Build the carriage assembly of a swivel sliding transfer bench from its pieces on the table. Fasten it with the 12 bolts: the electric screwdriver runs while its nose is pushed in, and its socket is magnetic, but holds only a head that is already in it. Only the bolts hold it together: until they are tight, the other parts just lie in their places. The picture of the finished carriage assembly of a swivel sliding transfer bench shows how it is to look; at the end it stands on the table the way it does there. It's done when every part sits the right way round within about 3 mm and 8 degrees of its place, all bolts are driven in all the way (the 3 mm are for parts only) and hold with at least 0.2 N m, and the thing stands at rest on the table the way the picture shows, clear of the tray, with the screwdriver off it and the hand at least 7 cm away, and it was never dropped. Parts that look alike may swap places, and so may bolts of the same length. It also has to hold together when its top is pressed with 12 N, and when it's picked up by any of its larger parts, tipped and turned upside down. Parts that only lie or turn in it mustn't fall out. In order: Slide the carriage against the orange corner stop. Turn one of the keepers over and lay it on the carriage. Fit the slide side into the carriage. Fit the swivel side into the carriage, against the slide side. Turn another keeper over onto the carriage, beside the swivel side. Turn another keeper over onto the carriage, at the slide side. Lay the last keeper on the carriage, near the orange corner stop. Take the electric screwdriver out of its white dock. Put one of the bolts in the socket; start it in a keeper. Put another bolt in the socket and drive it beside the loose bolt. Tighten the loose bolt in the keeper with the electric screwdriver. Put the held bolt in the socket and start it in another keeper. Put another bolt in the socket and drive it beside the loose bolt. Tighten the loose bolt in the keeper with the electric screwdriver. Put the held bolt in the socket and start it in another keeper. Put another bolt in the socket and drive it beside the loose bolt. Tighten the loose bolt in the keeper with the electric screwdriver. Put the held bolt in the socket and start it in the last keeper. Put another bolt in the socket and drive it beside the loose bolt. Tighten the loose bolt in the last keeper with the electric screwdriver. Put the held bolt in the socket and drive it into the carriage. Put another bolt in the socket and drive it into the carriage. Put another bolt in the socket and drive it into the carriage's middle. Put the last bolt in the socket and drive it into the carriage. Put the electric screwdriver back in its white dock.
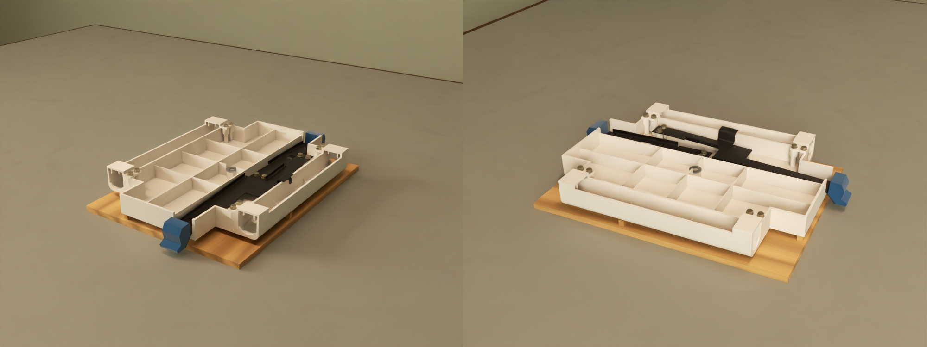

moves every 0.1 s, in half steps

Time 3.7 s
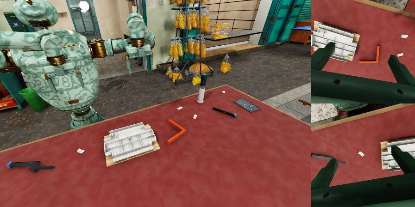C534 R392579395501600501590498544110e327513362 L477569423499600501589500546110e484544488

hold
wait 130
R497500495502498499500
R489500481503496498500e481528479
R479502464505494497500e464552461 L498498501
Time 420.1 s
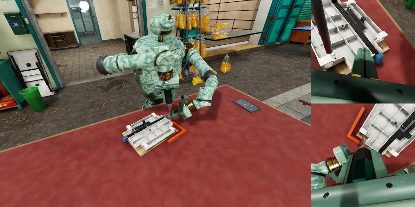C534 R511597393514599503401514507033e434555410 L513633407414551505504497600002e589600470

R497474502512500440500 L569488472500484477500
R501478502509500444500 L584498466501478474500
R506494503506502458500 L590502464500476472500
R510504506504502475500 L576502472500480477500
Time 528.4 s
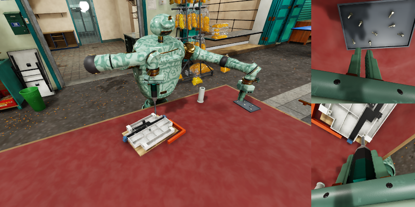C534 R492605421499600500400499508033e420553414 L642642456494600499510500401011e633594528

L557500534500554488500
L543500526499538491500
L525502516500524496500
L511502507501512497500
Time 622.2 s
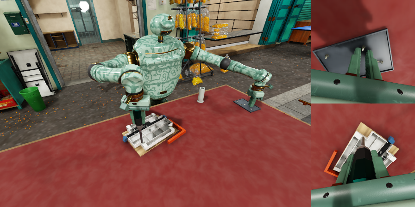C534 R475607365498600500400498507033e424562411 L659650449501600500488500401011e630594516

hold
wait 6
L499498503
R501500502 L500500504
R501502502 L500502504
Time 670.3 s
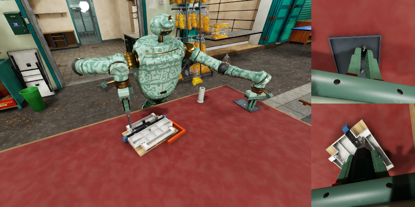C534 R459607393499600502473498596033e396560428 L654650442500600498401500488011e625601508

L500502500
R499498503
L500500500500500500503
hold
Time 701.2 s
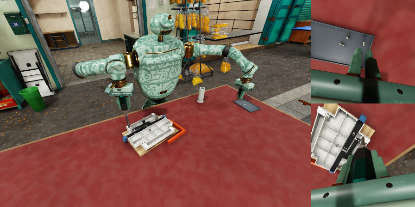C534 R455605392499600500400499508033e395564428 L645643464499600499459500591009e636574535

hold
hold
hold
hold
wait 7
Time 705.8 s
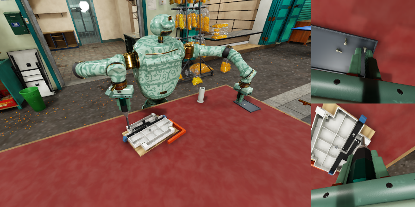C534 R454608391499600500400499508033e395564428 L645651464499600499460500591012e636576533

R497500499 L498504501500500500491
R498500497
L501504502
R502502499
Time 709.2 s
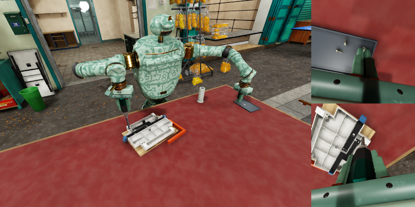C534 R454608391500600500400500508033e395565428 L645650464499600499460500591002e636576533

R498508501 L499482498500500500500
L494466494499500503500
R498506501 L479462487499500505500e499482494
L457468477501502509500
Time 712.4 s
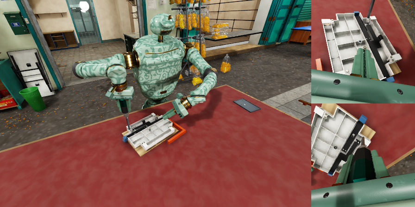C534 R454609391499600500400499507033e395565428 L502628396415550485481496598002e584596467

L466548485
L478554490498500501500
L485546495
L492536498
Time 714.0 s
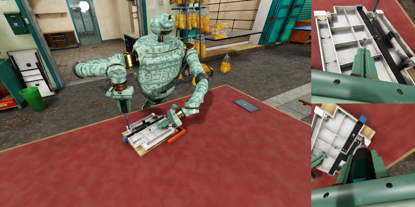C534 R454609391499600500400499508033e395564428 L496642393413547484481497598002e573604467

R497496499
R497490499
R499486498
R500480500
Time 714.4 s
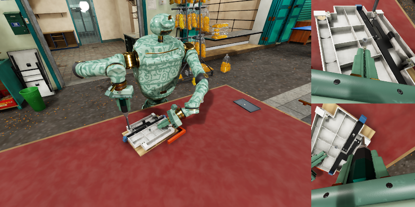C534 R454607391499600500400499508033e395564428 L496642393413547485481497598002e573604467

R504486502
R507494505
R510498506
R510500506
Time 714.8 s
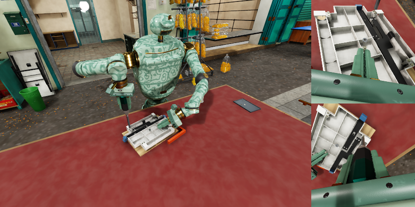C534 R456606392499600500400499508033e396563428 L496642393413547485481497598002e573604466

R505502504
R501508502
R500510500
R499508498
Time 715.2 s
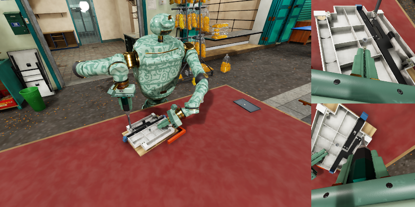C534 R456607393499600500400499508033e396564428 L496642393413547485481497598002e573604466

R497508499
R498512501
R500512500
R500512500
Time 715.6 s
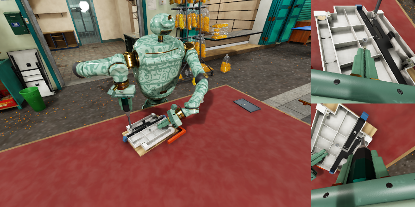C534 R456608393499600500400499508033e395564428 L496642393413547484481497598002e573604466

hold
R499508498
hold
hold
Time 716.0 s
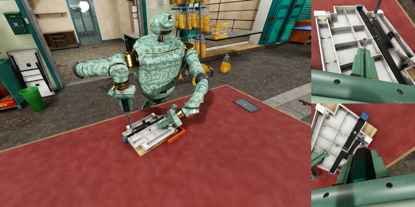C534 R457609393499600500400499508033e396564428 L496642393413547484481497598002e573604466

R498506501
hold
R498508501
hold
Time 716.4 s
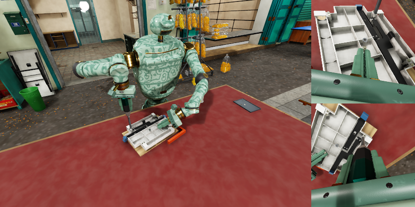C534 R456609393499600499400499508033e395564428 L496642393413547484481497598002e573604467

R499508498
hold
R497508499
R497508499
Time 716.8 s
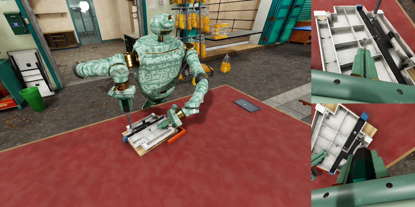C534 R456609393499600500400499508033e395564428 L496642393413547484481497598002e573604467

hold
R499508498
hold
hold
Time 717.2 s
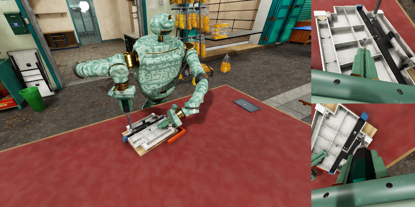C534 R456609393499600500400499508033e395564428 L496642393413547484481497598002e573604467

hold
hold
hold
hold
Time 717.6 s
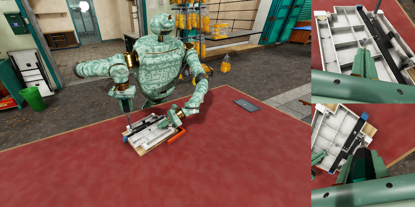C534 R457609393499600500400499507034e396564428 L496642393413547484481497598002e573604467

hold
hold
hold
hold
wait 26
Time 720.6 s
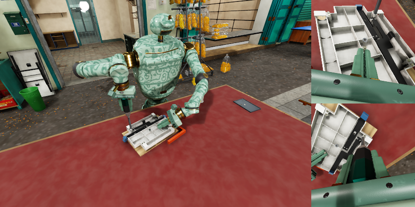C534 R456609393499600500400499508034e395564428 L496642393413547484481497598002e573604467

hold
hold
hold
hold
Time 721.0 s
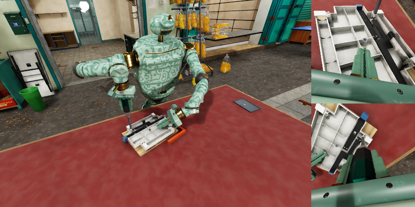C534 R456609393499600500400499508034e395564428 L496642393413547484481497598002e573604467

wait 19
R500502500
R500498500
R500486500
R501472502
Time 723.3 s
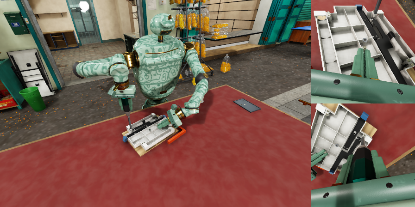C534 R457608393499600500400499508034e396564428 L496642393413547485481497598002e573604467

R517458502501500495500 L500510500
R535452501503498489500 L501504502
R560460500503500482500 L503486501e516486495
R583472500503500473500 L504466500
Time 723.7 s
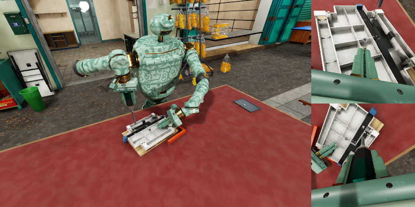C534 R464599393507600502401507508033e399561425 L496641393414548484481497598002e575603466

R595480501504500467500 L520454502501500495500
R596486502504500467500 L538458506501500490500
R600486502503500466500 L564472507503500485500
R605484502505500465500 L588490505504500479500
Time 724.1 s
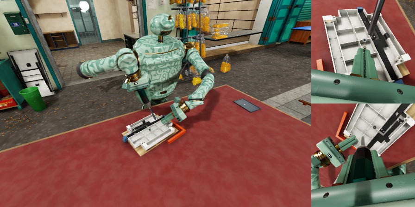C534 R486596393531595506405530508033e406562420 L504632394418555484480498598002e583596466

R605480502506500466500 L602500506505502476500
R597482504504500467500e535510480 L604502509505502476500
R581494504503500473500 L600500509505500476500
R564506503502500480500 L593498509505500476500
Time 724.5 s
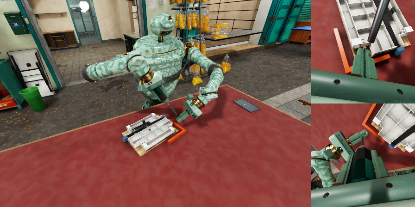C534 R507593394551585510414550509032e415565415 L526632395429569486480498598002e594589469

R542512501 L573498506503500482500
R523514500500502496500 L551500505502502487500
L528500505
L510500501501500497500
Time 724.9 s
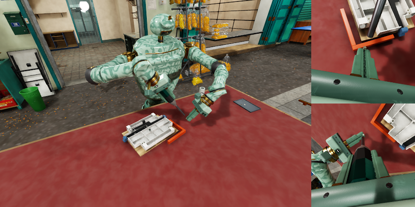C534 R514596394555583510417555510033e418568413 L538632396436576488480499598002e599585470

R499498503
hold
L499500503
hold
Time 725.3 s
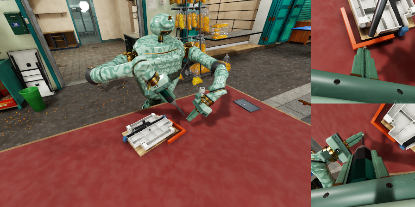C534 R514596394555583510417555510033e418568413 L538632396436576488480498598002e598585470

hold
hold
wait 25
R500500500
R503506501
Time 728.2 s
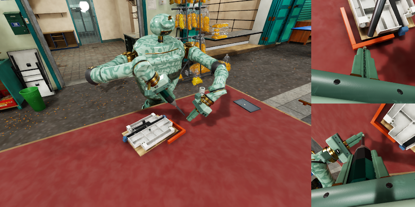C534 R514597394555583510417555510033e418568413 L538632396436576488480498598002e598585470

R505512501
R511516503
R514516504
R512514505
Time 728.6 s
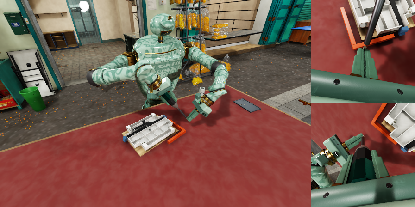C534 R517601394555583510417554510033e419570412 L538632396436576488480498598002e598585470

R507510505 L501496502
R504506502
R503504501
R503502501 L498498501
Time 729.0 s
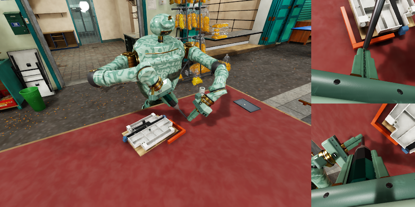C534 R518602394556583510417555510033e420571412 L539633396436576488480498598002e599585470

hold
R501500502
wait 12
R501498502
R501496502
R500496500
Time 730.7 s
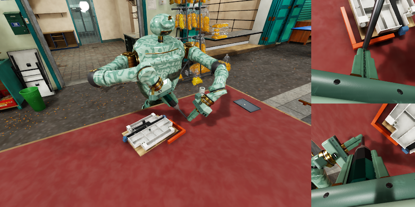C534 R518602394555583510417554510033e420571412 L539632396436576488480498598002e599585470

R498496501
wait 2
R501498502
R501498502500502500500
R499498503504506500500
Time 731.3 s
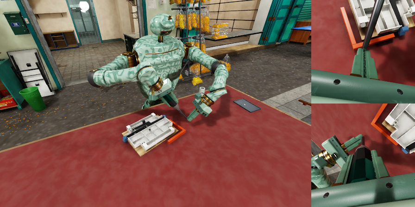C534 R518602394555583510417554511033e420571412 L539632396436576488480498598002e599585470

R499498503510514501500
R499498503515522503500
R501498502518528503500
R501498502521530504500
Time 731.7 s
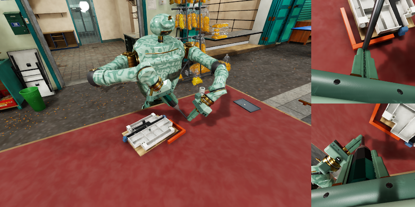C534 R518602394555583510418552526033e420570412 L538632396436576488480498598002e598585470

R498498501520528502500
R498498501518528503500e498486501
R498496501519530505500 Le500492500
R500496500519530505500
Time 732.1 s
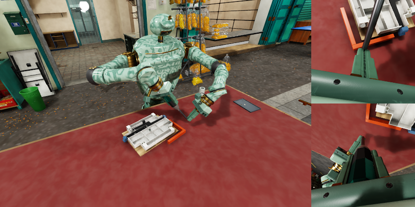C534 R518602394556583510427542554033e420567412 L538632396436576488480498598001e598584470

R500496500519528505500
R498498501520528502500
R499496503518530503500
R499496503519530505500
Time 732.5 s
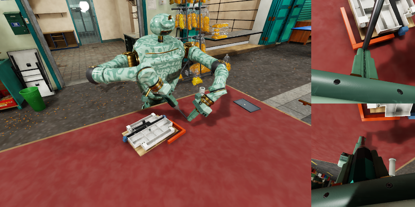C534 R519602394556582511441530575033e420566413 L538632396436576488480498598001e598584470

R501496502521528504500
R498498501520528502500
R499498503520530502500
R499496503521530504500
